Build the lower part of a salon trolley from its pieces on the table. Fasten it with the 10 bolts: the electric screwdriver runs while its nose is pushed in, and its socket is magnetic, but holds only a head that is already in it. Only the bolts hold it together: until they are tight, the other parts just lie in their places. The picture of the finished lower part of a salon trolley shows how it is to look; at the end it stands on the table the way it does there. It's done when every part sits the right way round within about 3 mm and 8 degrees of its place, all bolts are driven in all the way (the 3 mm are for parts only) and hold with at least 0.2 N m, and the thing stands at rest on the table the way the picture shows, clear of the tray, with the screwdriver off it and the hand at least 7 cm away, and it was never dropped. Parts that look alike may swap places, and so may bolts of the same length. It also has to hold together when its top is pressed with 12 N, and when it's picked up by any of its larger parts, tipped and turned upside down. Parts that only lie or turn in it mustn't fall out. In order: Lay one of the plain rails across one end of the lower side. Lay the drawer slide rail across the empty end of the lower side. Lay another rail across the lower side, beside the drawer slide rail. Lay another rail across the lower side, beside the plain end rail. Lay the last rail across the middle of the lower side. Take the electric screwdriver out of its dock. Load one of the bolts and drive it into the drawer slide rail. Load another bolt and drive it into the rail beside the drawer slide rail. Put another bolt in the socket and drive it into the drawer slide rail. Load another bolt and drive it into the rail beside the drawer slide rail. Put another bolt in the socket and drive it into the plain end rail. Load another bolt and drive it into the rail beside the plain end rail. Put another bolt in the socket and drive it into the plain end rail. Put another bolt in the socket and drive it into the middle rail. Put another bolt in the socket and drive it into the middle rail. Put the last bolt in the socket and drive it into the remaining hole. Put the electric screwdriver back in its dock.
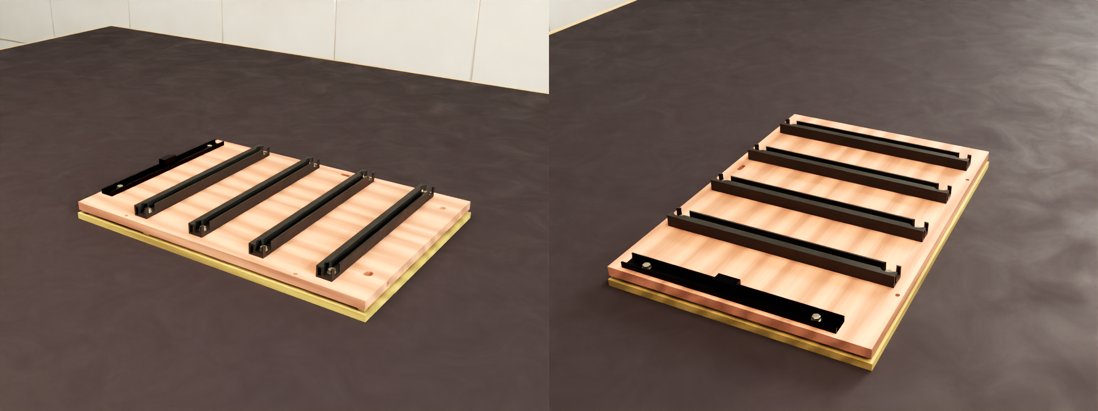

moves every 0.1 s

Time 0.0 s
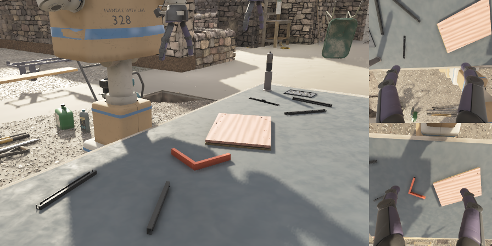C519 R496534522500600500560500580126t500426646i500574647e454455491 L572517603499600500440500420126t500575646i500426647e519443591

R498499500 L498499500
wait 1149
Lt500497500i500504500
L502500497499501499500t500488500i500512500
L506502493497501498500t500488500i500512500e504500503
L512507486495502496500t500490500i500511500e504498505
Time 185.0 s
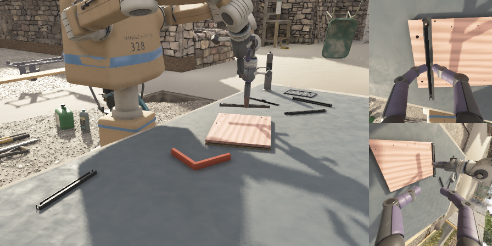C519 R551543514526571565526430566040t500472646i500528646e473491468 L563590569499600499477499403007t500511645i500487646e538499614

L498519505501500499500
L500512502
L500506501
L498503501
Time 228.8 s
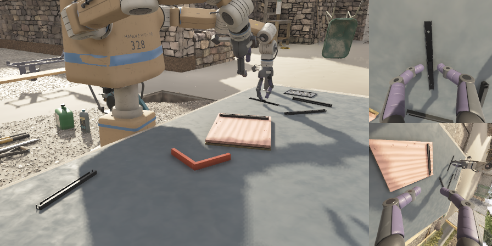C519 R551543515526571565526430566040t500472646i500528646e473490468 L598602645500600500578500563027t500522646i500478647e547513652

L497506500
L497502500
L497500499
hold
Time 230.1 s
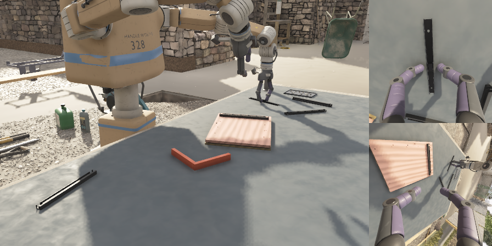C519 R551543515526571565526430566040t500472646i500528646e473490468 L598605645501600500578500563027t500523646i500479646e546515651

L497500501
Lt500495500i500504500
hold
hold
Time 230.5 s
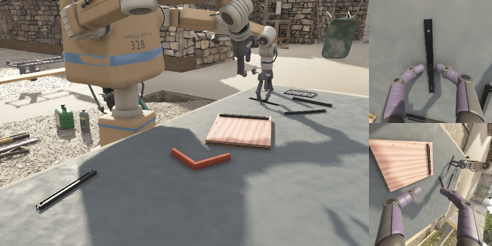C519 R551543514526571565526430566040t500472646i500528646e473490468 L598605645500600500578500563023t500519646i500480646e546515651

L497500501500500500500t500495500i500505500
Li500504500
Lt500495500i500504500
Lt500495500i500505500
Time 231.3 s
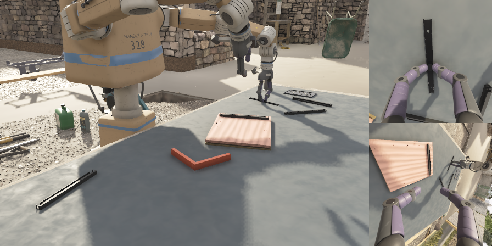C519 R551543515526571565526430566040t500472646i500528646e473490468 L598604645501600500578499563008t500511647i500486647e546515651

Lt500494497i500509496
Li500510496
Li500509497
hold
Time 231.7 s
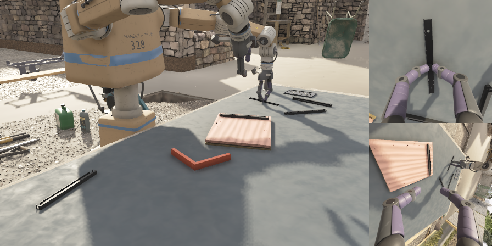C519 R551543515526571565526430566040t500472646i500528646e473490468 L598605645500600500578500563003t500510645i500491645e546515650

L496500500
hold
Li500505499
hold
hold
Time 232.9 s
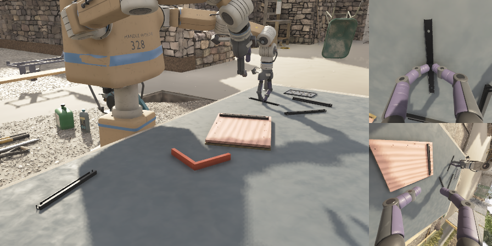C519 R551543515526571565526430566040t500472646i500528646e473490468 L598604645500600500578500563003t500511646i500491645e546515651

hold
hold
hold
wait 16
L496497500
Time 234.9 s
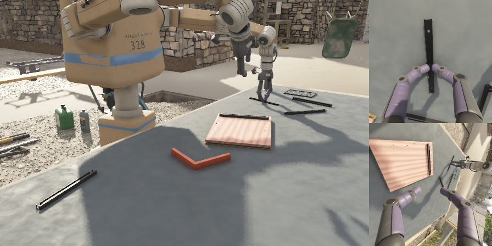C519 R551543515526571565526430566040t500472646i500528646e473490468 L598604645500600500578500563003t500511646i500491645e546515651

L496491500
L495482499i500506497
L493469495500498500500t500495498i500508496
L490463486500494500500t500494498i500510496
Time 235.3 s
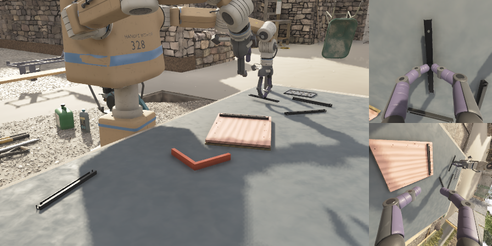C519 R551543515526571565526430566040t500472646i500528646e473490468 L597598644500600500577500564002t500509645i500490645e546510654

L485465473500487500500i500511495
L481473462500481501500t500492497e499480495
L477480454500478501500t500491496i500513494e500480487
L475487451500477501500t500491496i500514494e500484480
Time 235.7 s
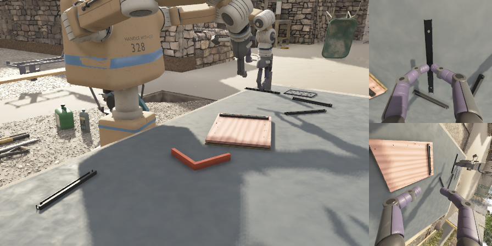C519 R551543515526571565526430566040t500472646i500528646e473491468 L591587630500600500559499581001t500508645i500490646e546501655

L476492448499478500500t500491496i500516493e501489474
Re503503502 L475499448499478501500t500490496i500518492
L477498448499477501500t500489495i500519490e500498466
L477500451500477501500t500488494i500521489
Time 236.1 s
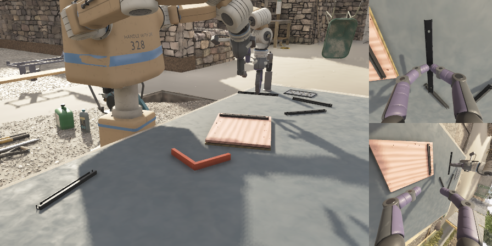C519 R551543515526571565526430566040t500472646i500528646e473491468 L583586610500600500534500594000t500507645i500490646e546498645

L479496449499477500500t500488494i500522488e496495461
L477499450499477501500t500487494i500524487
L479495451500478500500i500525486e491500457
L480494452499478500500t500486493i500526485
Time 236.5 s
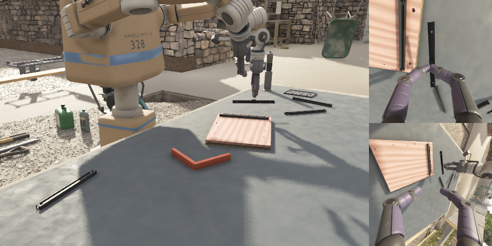C519 R551543514526571565526430566040t500472646i500528646e473490468 L575585589500600500502500600000t500504644i500495644e544497629

L482495458499480500500t500486493i500521488
L485497468499484500500t500485492i500522487e488502467
Re503501503 L504500516500507500500i500523486e503500509
Lt500484491i500525485
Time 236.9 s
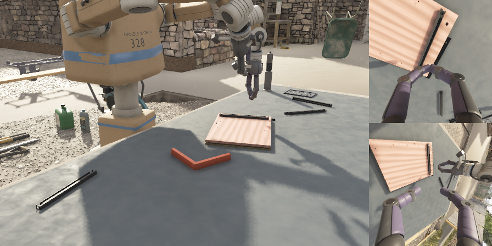C519 R551542514527571565525429566040t500472646i500528646e473490468 L570583577500600500484500599000t500504644i500495644e541497621

R499501504 Li500526484
Lt500483490
Lt500482489i500528482
Lt500481489
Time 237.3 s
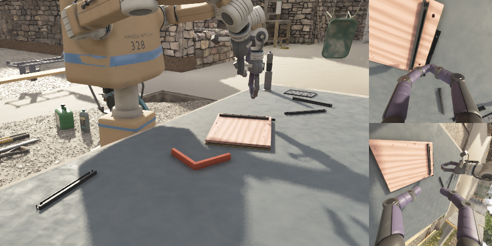C519 R551543514526571565526430566040t500472646i500528646e473491468 L572584580500600499489501599000t500504644i500495644e542497625

Lt500481488i500529480
Lt500480488i500530480
Lt500479487i500531479
Li500532478
Lt500478486i500533477
Li500534476
Lt500477485i500535475
Lt500476484i500536473
hold
Lt500475483i500537471
Lt500475482i500538470
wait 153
L499499501500502500500t500477484i500536472
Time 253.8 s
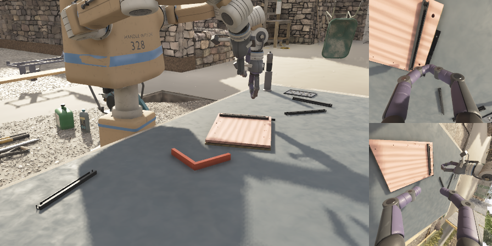C519 R551543514526571565526430566040t500472646i500528646e473491468 L572584581500600500489500599000t500502643i500495644e542497625

L499500501500507500500t500490493i500521486
L498501501500513499500t500510501i500496499
L498503501500523499500t500520503i500482502
L499504501500532500500t500518503
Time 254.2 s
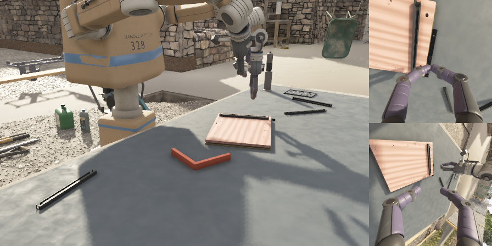C519 R551543514526571565526430566040t500472646i500528646e473491468 L572585581501600500509500600004t500512644i500491644e542497624

L499505501500539500500
L499506500499543499500
L499507500499546499500
L499506501500547500500
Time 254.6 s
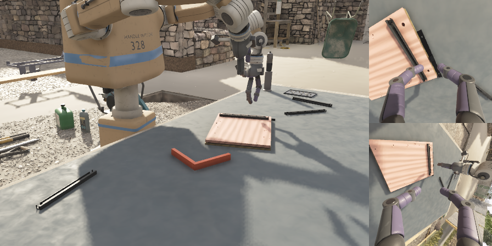C519 R551543514526571565526430566040t500472646i500528646e473491468 L572588580501600499565500576029t500523646i500478646e542496623

L500505501500546500500e498504493
L500506501500546499500
L499507501500546499500e500508496
L499505501500543499500e501510496
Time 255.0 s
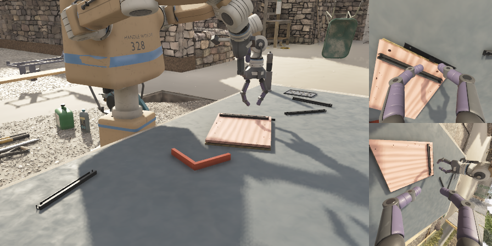C519 R551543514526571565526430566040t500472646i500528646e473491468 L572591580500600499596500527029t500523646i500477646e541497622

L499505501500539500500
L500506501500529500500e499508495
L499510501500516500500
L499509501
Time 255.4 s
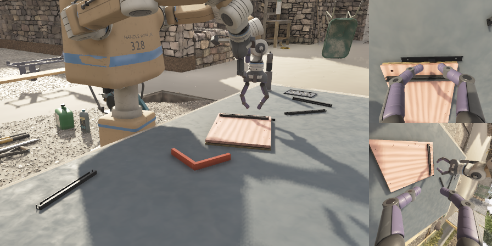C519 R550543514526571565526430566040t500472646i500528646e473491468 L572595580500600499597500476029t500523646i500477646e542500621

L499504501500501499500
hold
hold
hold
hold
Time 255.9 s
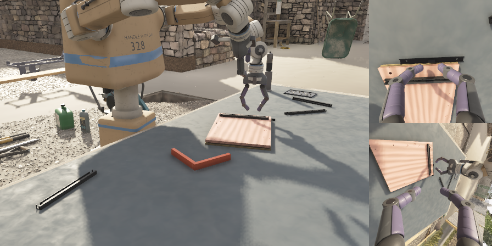C519 R551543514526571565526430566040t500472646i500528646e473491468 L572596580500600499597499475029t500523646i500477646e542501621

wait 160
Lt500499500
L499501501t500495499i500506499
L500503501t500491497i500512496
L500506500t500487496i500518494
L500508500499500501500t500503501i500496502
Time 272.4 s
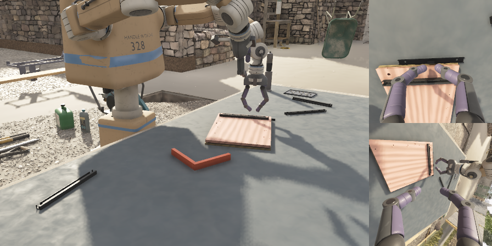C519 R551543514526571565526430566040t500472646i500528646e473491468 L572598580500600499597499475010t500515644i500488643e542502620

L499510501
L499510502
L499508502i500495501
L499505501
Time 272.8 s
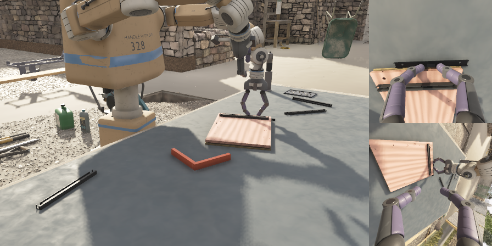C519 R551543514526571565526430566040t500472646i500528646e473491468 L573602580499600499597500475026t500521646i500479647e542506619

L499503501
L499503501
hold
L498500502
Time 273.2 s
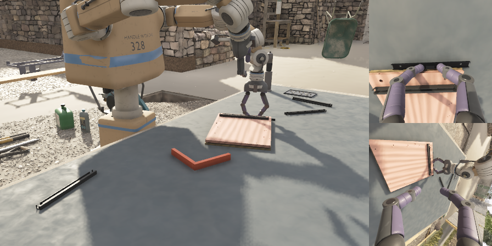C519 R551543514526571565526430566040t500472646i500528646e473491468 L573604580499600499597500475027t500522646i500478647e541507619

hold
hold
L499499501
hold
hold
hold
Lt500501500
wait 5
L498500501
hold
hold
L499500501t500498500i500502500
Lt500495500i500505500
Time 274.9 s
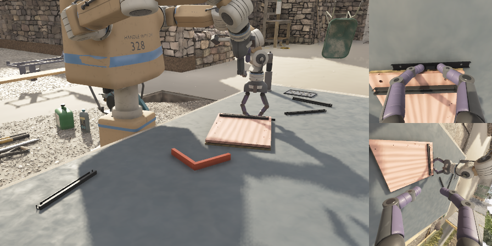C519 R551543514526571565526430566040t500472646i500528646e473491468 L573604580499600499597500475027t500522646i500479646e541507619

hold
Lt500495500i500505500
Lt500495500i500505500
L498499501t500495500i500505500
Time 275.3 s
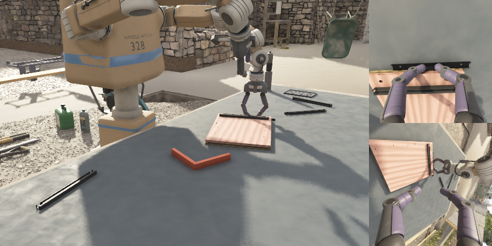C519 R551543514526571565526430566040t500472646i500528646e473491468 L573604580499600499597500475018t500517646i500482647e541507619

Lt500499500i500505500
Lt500501500i500503500
Lt500490496i500514494
Lt500477489i500530484
Lt500467480i500543470
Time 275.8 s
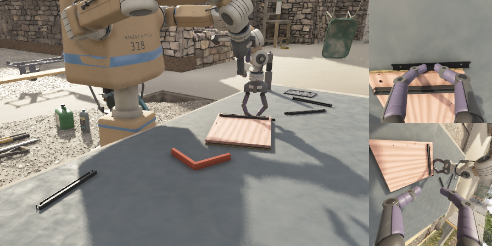C519 R551543514526571565526430566040t500472646i500528646e473491468 L573604580499600499597500475012t500515646i500486646e541507619

Lt500467480i500543470
hold
Li500543470
Lt500469482e499513498
hold
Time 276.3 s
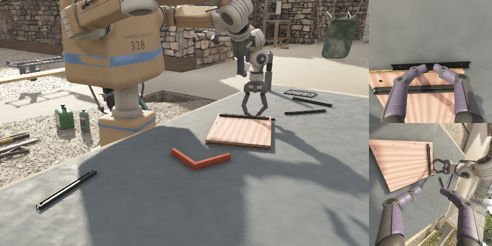C519 R551543514526571565526430566040t500472646i500528646e473491468 L573604580499600499597500475011t500513645i500486646e542509619

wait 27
Li500544469
hold
hold
hold
hold
hold
hold
hold
hold
hold
hold
hold
hold
hold
hold
hold
Lt500470482
hold
hold
hold
hold
hold
hold
hold
hold
hold
hold
hold
hold
hold
hold
hold
hold
hold
L499498502
L499491503
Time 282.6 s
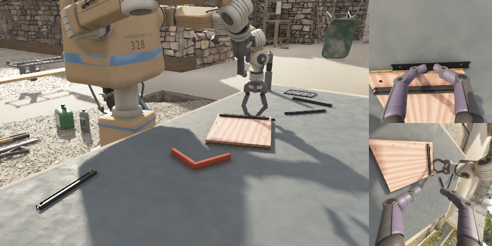C519 R551543514526571565526430566040t500472646i500528646e473491468 L573605580499600499597500475011t500513645i500486646e542510619

L499482504
L497470501500493500500
L495461497500484500500
L490462488501475501500
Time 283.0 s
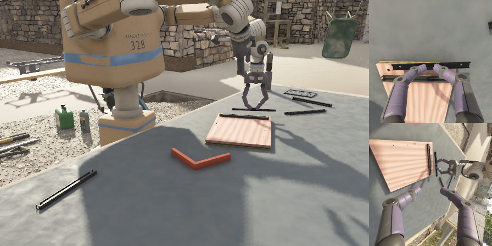C519 R551543514526571565526430566040t500472646i500528646e473491468 L572593580500600499599500486011t500513645i500486646e542503622

L485467478502469501500e488485475
L485478476502472501500
L488487481501480501500e487494475
L494493490500490501500
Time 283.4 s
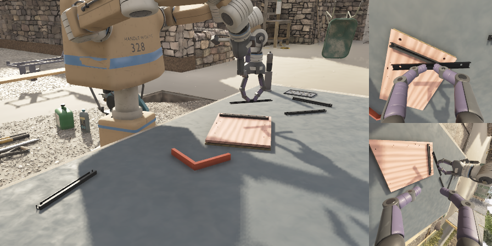C519 R551543514526571565526430566040t500472646i500528646e473491468 L567584570499600500597501524011t500513645i500486646e538498613

hold
L498500502
hold
hold
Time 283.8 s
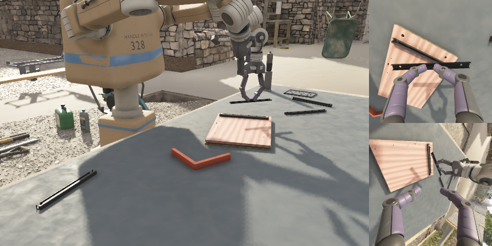C519 R551543514526571565526430566040t500472646i500528646e473491468 L567583569498600500596501527011t500513645i500486646e537498612

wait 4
L498499502
hold
hold
B500500499
B500500492
B500500480
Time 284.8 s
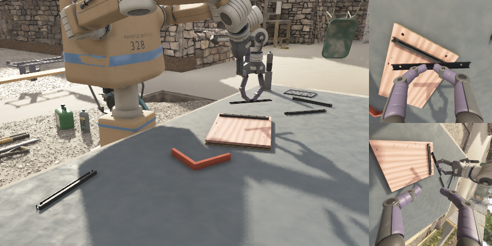C519 R550543513527571565527430566040t500472646i500528646e472491468 L567583568498600500597501525011t500513645i500486646e537498611

B500500465
B500500452
B500500440
B500500432
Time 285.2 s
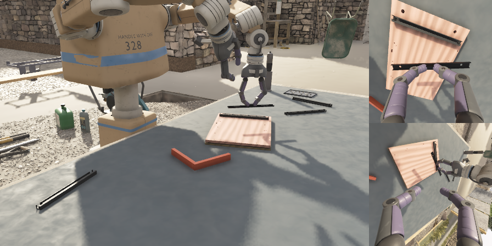C519 R537543497537571560536430561040t500472646i500528646e456491465 L563583549498600501599501510011t500513645i500486646e540498598

B500500427
B499500425
B499500425
B500500432
